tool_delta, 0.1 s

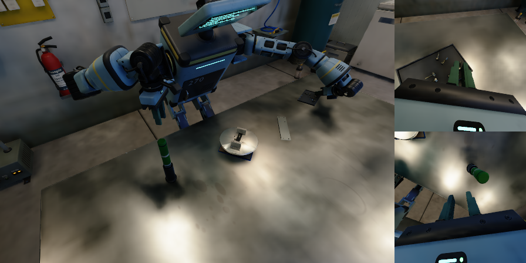R -150 408 519, 0 100 0, -22 0 -97, 28. L 709 655 1014, -21 60 77, 98 14 16, 8. Base. Camera 674, -4 68 73, 100 5 0

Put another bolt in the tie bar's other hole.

L502500498500500500492
